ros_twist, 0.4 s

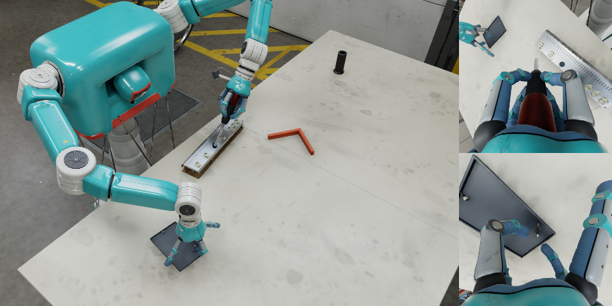R 579 -231 24, 0 0 -100, 99 -15 0, 30, tips 0 -21 111, 96 0 109, 0 22 111, -92 0 112. L 417 134 207, -2 -57 -82, -100 0 3, 22, tips 0 19 121, 17 0 122, 0 -17 121, -18 0 121. Base. Camera 1098 -713 1091, -45 56 -70, 78 63 0

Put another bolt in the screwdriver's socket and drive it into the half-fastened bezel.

right_twist: {linear: {x: 0.000, y: -0.001, z: -0.001}, angular: {x: 0.00, y: 0.00, z: 0.00}}
right_gripper: {position: 0.030}
right_thumb: {thumb_x: 0.000, thumb_y: 0.000, thumb_z: 0.000}
right_index: {index_x: 0.000, index_y: 0.000, index_z: 0.000}
right_middle: {middle_x: 0.000, middle_y: 0.000, middle_z: 0.000}
right_ring: {ring_x: 0.000, ring_y: 0.000, ring_z: 0.000}
left_twist: {linear: {x: 0.145, y: 0.044, z: 0.032}, angular: {x: -0.56, y: 0.25, z: -0.07}}
left_gripper: {position: 0.008}
left_thumb: {thumb_x: 0.000, thumb_y: 0.000, thumb_z: 0.000}
left_index: {index_x: 0.000, index_y: 0.000, index_z: 0.000}
left_middle: {middle_x: 0.000, middle_y: 0.000, middle_z: 0.000}
left_ring: {ring_x: 0.000, ring_y: 0.000, ring_z: 0.000}
cmd_vel: {linear: {x: 0.000, y: 0.000}, angular: {z: 0.000}}
